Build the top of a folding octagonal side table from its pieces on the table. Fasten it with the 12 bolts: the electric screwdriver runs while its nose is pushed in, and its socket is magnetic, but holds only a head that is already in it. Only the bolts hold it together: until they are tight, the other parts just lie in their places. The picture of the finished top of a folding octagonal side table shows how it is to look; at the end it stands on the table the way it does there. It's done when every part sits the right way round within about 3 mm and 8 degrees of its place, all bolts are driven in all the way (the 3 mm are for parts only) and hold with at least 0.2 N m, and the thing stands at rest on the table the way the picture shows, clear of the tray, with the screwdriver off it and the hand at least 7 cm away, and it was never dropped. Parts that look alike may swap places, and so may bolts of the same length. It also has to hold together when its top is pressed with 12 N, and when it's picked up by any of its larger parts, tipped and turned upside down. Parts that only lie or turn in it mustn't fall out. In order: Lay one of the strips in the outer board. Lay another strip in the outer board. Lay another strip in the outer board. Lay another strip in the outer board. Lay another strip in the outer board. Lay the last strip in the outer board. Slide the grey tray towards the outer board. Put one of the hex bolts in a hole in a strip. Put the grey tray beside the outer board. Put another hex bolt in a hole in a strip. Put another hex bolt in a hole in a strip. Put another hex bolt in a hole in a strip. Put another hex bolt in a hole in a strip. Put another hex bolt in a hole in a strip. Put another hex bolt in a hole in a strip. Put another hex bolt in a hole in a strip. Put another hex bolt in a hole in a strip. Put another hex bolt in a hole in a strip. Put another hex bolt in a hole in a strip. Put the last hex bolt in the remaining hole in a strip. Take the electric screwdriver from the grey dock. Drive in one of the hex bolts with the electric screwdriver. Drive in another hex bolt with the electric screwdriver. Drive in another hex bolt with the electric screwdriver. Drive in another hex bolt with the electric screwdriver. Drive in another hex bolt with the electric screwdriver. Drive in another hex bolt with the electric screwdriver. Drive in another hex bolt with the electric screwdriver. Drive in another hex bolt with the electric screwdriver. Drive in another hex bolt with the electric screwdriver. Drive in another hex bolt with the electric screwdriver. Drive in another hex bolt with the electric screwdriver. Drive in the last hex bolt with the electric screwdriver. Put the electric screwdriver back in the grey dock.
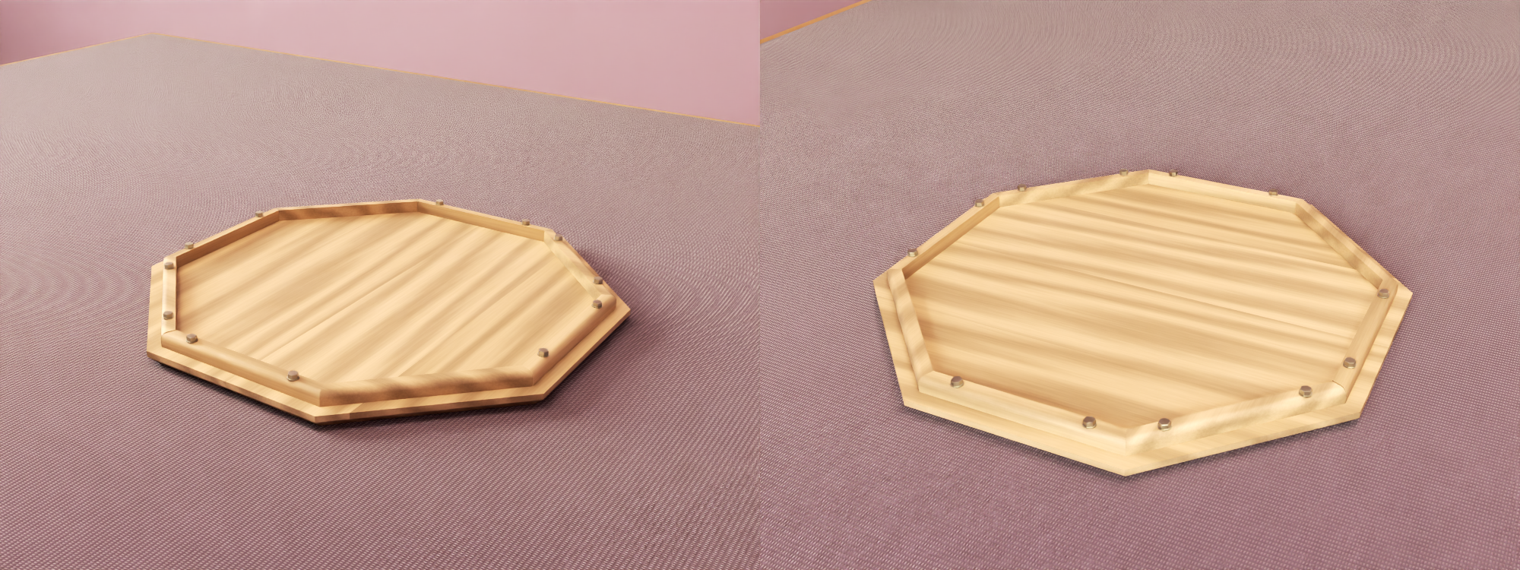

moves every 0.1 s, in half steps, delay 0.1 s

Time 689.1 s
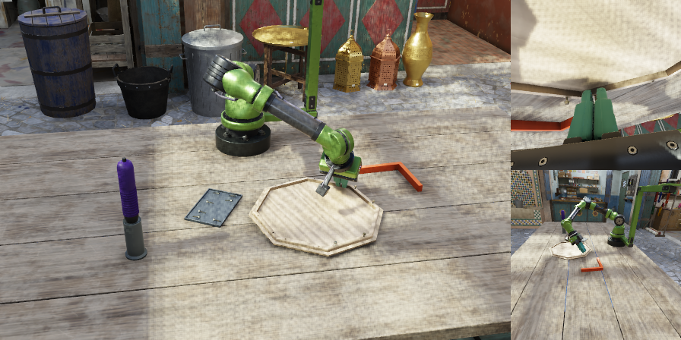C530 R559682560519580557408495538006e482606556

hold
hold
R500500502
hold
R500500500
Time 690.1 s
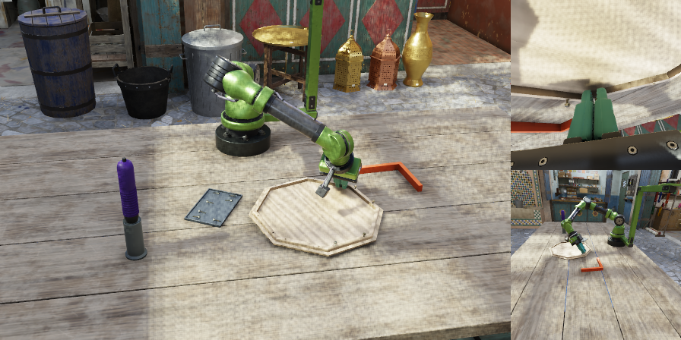C530 R559683560519580557408495538006e482606556

R500502500
R500504500
R500506500
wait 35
R500500500500500500515
R500500500500500500505
hold
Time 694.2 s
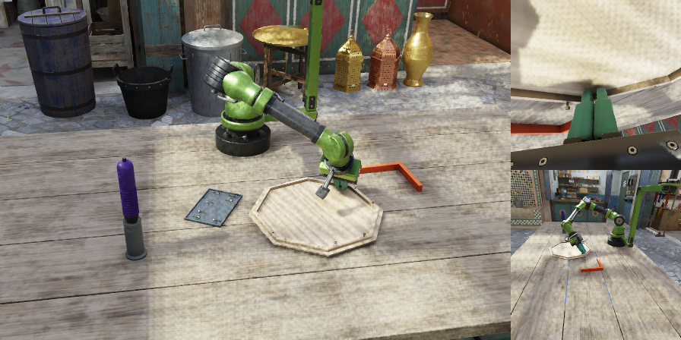C530 R559684560519580557408495538006e482607556

hold
hold
hold
R500496500
R500488500
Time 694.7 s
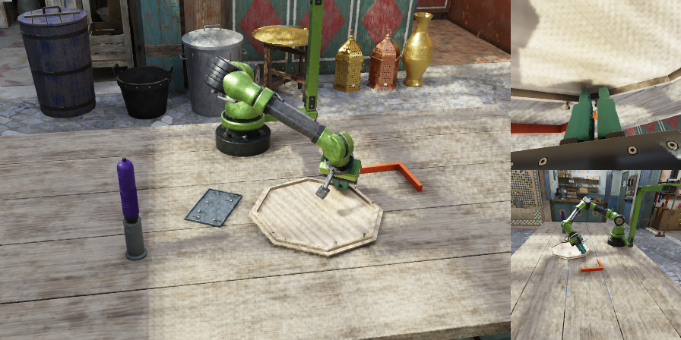C530 R559684560519580557408495538011e482607556

R496476499500502500500
R485466496500506500500e475484510
R472464492500514498500
R455472487502522498500
R440480482501528496505
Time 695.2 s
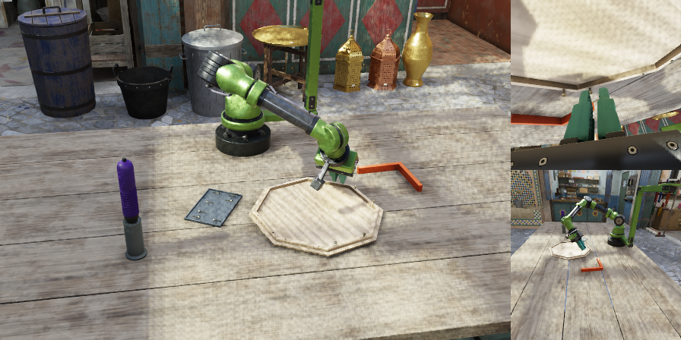C530 R556677559523580556410496543011e477603558

R430484479501534496500
R425486478501538496500
R423488476501538496500
R423490474500536498497
R423492474500536498500
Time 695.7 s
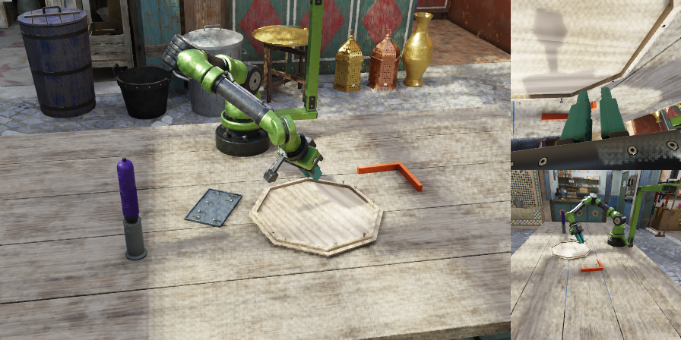C530 R537672553543578546428498570016e455598570

R423494476501538496500e447480561
R423498476501538496507e470462562
R423500476501536496500e509436555
R421502477501536496500e536426545
R421504477502538498500e538438536
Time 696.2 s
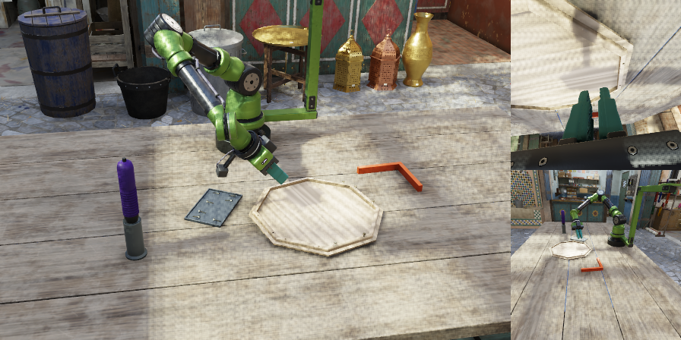C530 R516671547559576528457500590013e445588586

R421506477500538498500e529458528
R421508477499538496500e519472519
R419510477501538496500e510484513
R417514477501536496500e501494508
R417516475499536496500e496502503
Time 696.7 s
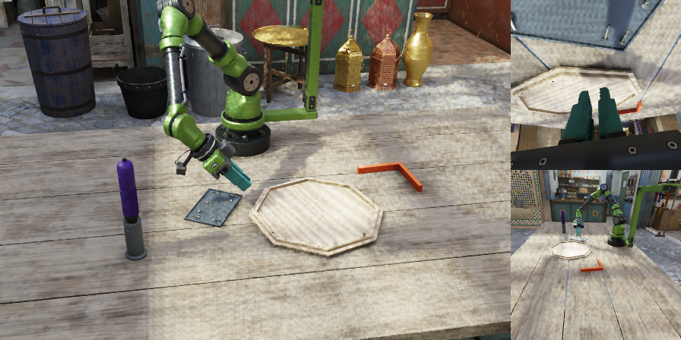C530 R494673540568573505492501600013e452577594

R421518475499536496500e495504497
R427518476502534498500e497508492
R440518480502528498500e498508488
R453520485500522498500e500510486
R470522491500514498500
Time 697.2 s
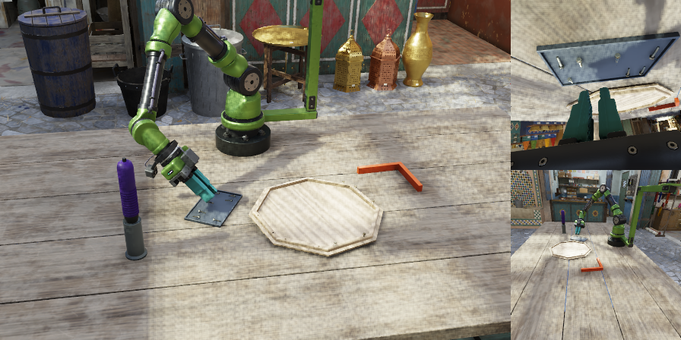C530 R473677533568571484523500597013e451579592

R485520496500506500500e500510486
R496518501
R500514500e506504489
R500508500500502500500
hold
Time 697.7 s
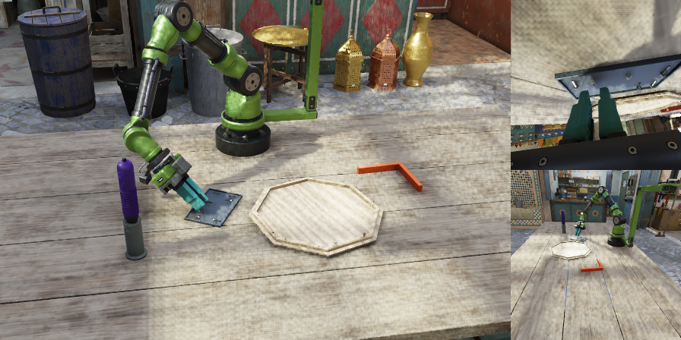C530 R469682532568571479529500596013e450581589

hold
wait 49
R500502500
R500504500500498500500
R500506500
R502508500500498500500
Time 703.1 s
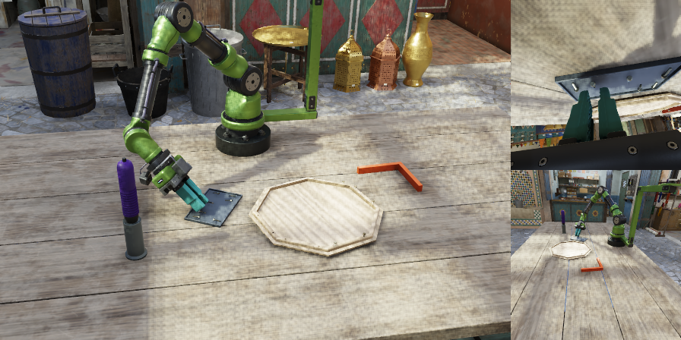C530 R469683532568571479530500595013e450582588

R502508500
R500506500500498500500
R500506500
R500506500
hold
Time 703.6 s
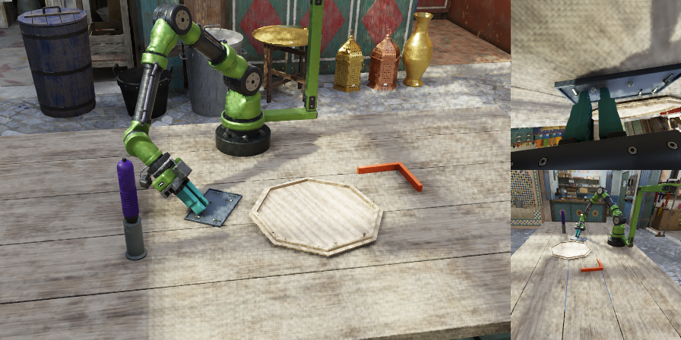C530 R469685532568571480528500596013e450583587

hold
R500500500500500500487
hold
hold
hold
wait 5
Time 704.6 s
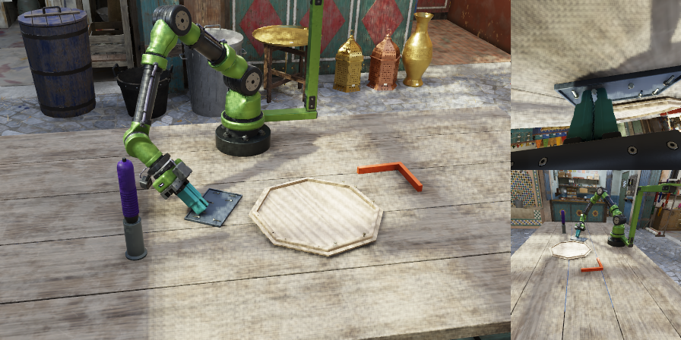C530 R469686532568571480528500596006e450583587

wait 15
R500496500
R500488500
R502478502502500502500
R509468503505504503500
R517464507509508505500
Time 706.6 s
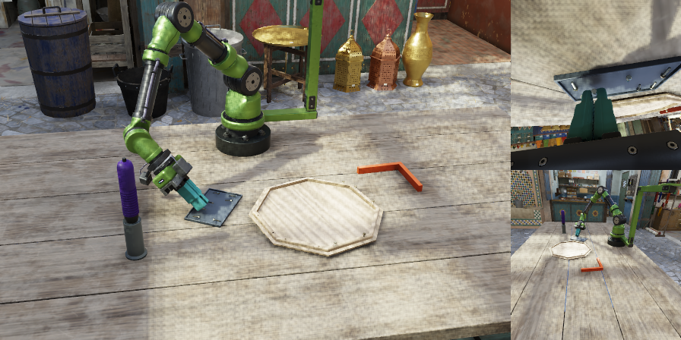C530 R470682532567571480529499596006e451582588

R528470510515512508500
R538480512522518511500
R545484515524522512500
R549484516524524512500
R549486516527524514500
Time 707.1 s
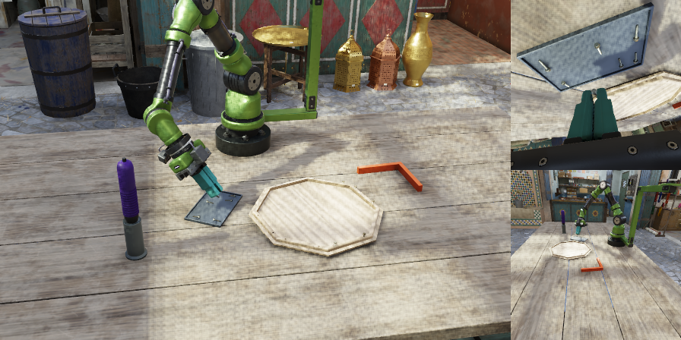C530 R479675536558580484544486589006e464572592

R549488516527524514500
R549490516527524514500
R550492518527524514500
R550492520527524514500
R550494520527524514500
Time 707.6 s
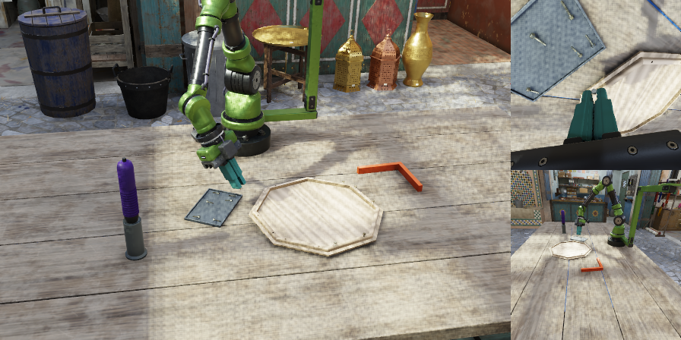C530 R493672540544590493565473571006e479565596

R548494520527524514500
R548496520527524514500
R546498521527524514500
R548498520527524514500
R548500522527526514500
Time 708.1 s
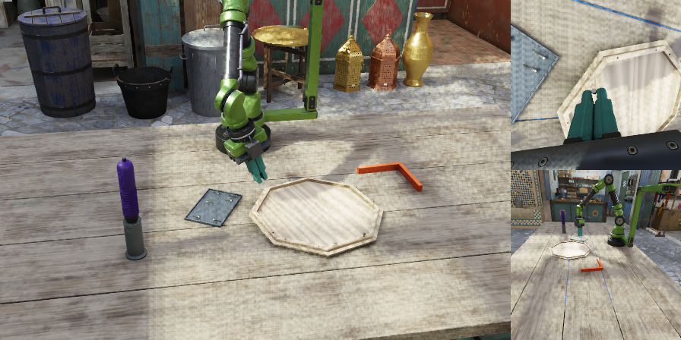C530 R506671546531595508582469547006e489563598

R547500525527526514500
R547500525526524512500
R549502524526524512500
R547504527527524514500
R547504527527524514500
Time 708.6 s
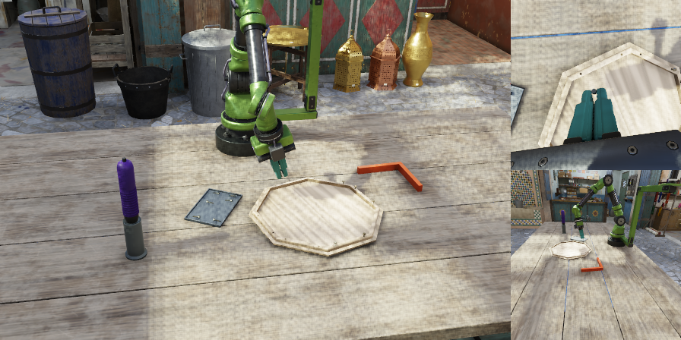C530 R519671553523594526594472519006e495564595

R547506527527526514500
R547508527527526514500
R547510527526524512500
R545512527526524512500
R541512528524522512500
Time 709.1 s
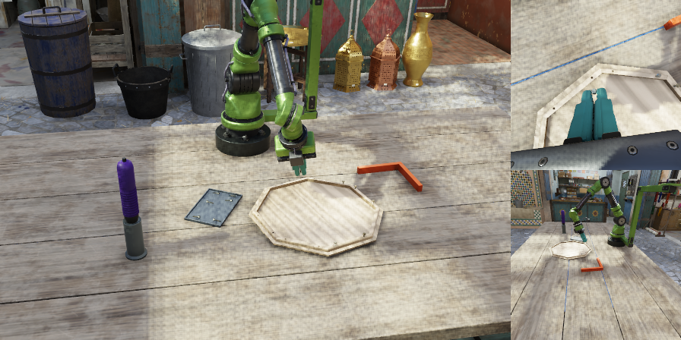C530 R532674560519588544598484491006e503568588

R537512526520520511500
R530512519515516508500
R523514514513512506500
R513518508509508505500
R507520505505504503500
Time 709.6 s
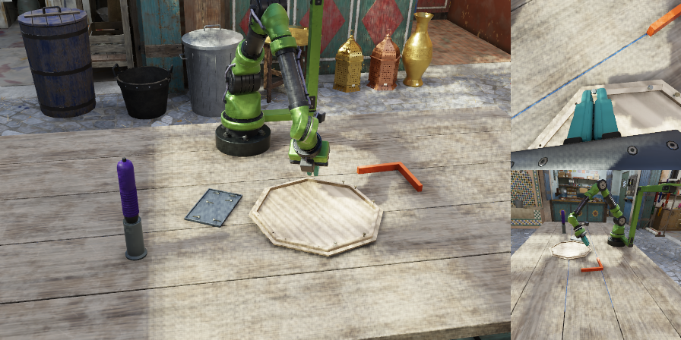C530 R540677566519581556596495474006e508573583

R502518502
R502512500
R500508498
R500506500
hold
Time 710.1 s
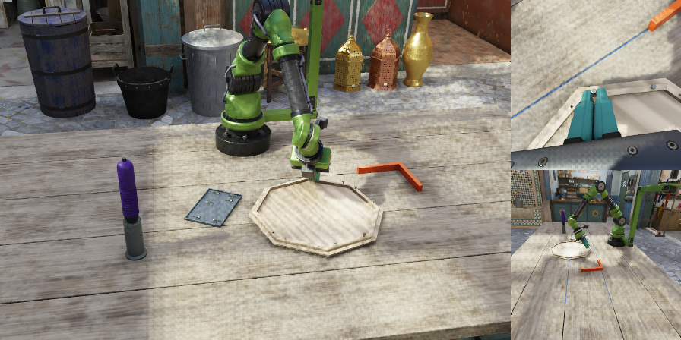C530 R541681566519580556596497473006e510576581

hold
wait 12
R500502500
R500506500
R500506500
R500504500
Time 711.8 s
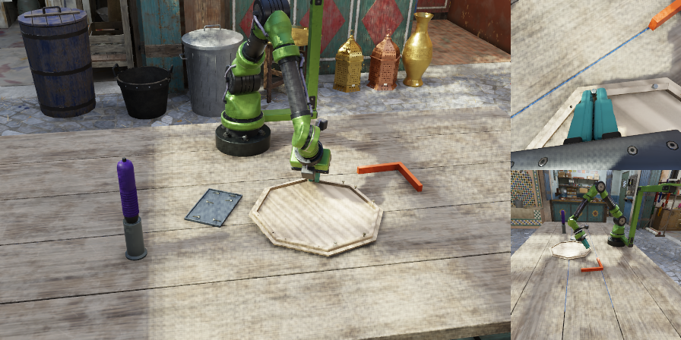C530 R541682566519580556596497473006e510576580

hold
R500502500
hold
R500500502
R498500502
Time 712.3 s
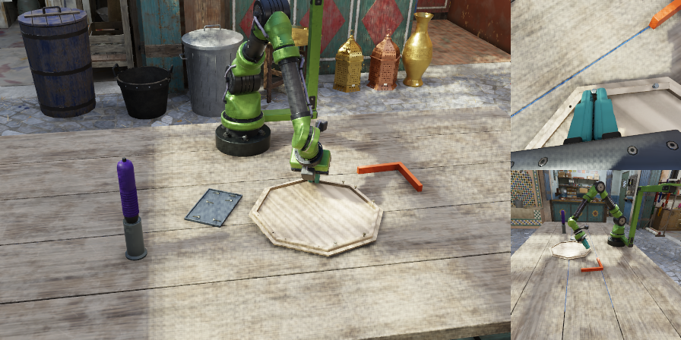C530 R541682566519580556596496473006e510576580

hold
R498502500
R498502498
R500502498
hold
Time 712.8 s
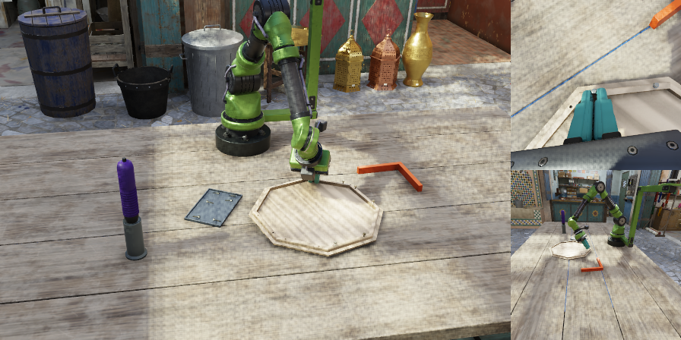C530 R541683566519580556596496473006e510576580

R500502500
hold
R500504502
R500506502
hold
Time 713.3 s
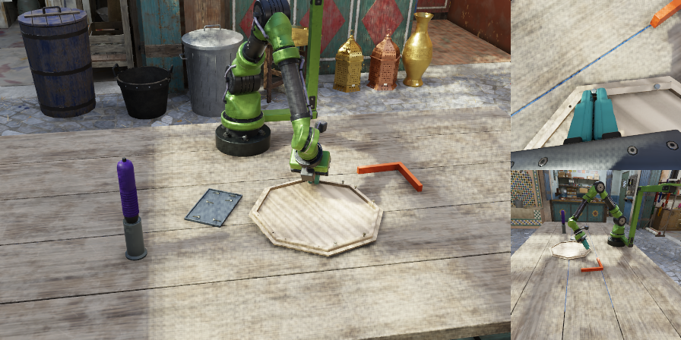C530 R541683566519580556596496473006e510577579

hold
hold
hold
hold
hold
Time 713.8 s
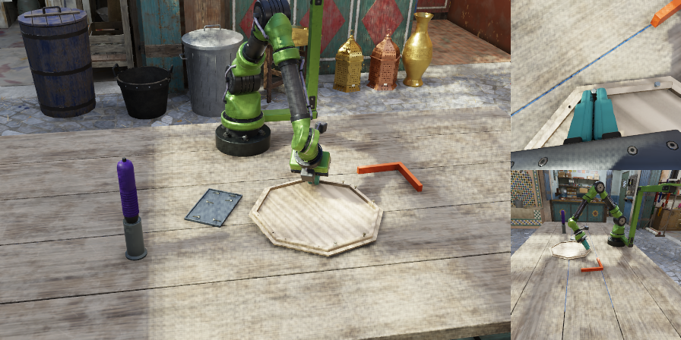C530 R541684566519580556596496473006e510577579

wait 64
R500500500500500500515
R500500500500500500505
hold
hold
hold
hold
hold
hold
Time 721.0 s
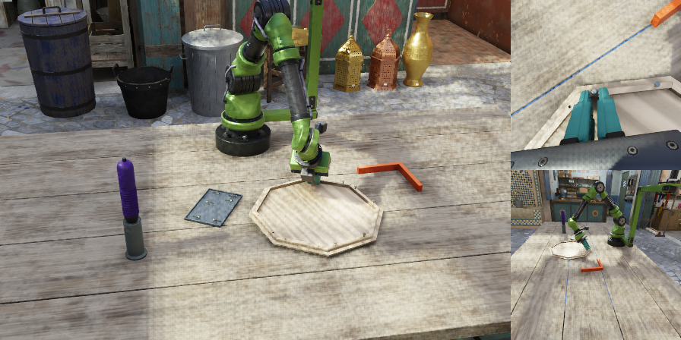C530 R541684566519580556596496473011e510577579

hold
R500492498
R499482496500502500500
R493470493500506500500
R484464488502512500500
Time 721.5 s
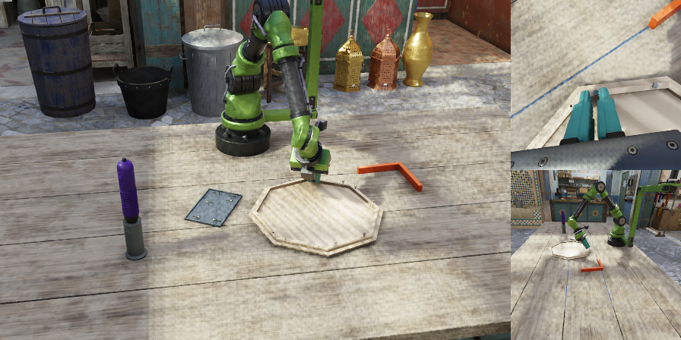C530 R540681566520580556596496472011e510576580

R472468480502520498500
R461478472502528498505
R452484467504534497500
R448488466504536497500
R446490468503538495500
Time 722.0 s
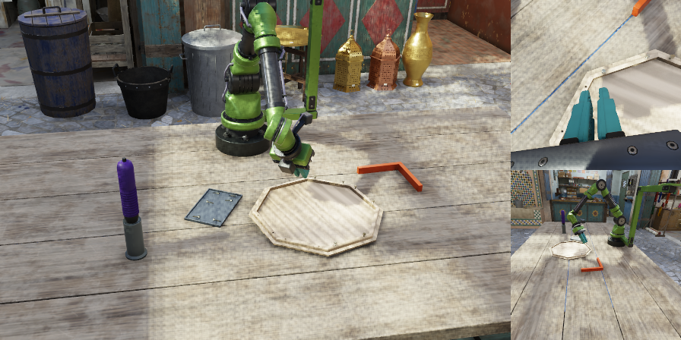C530 R531674559534579551586495449011e503572582

R446492470503538495504
R447496472504538497497
R445498473504538497500
R443498475504538497500
R440498480502538498507
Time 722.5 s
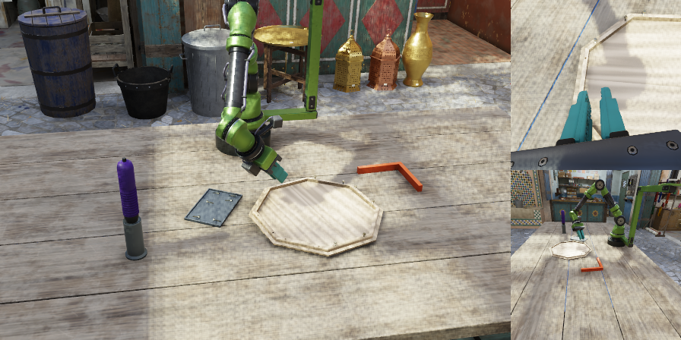C530 R516673551553576537562495422013e494572582

R440502482502540498500
R442504481504540497500
R442504483504538497500e479506495
R441506485504538497500
R439508488504538497500
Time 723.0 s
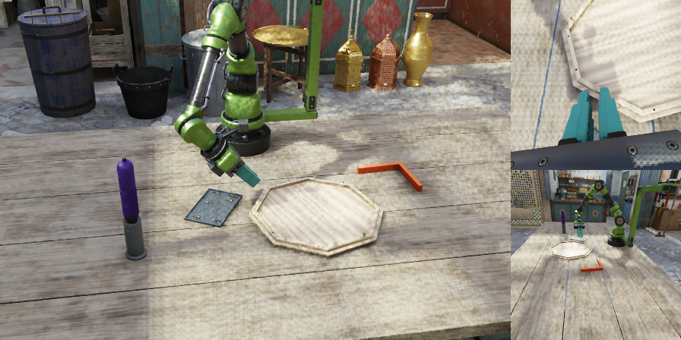C530 R500673546565574517530496405013e486572582

R438510490502538498500
R438512492502538498500
R438512494504538497500
R443512497504536497500
R447512499502532498500
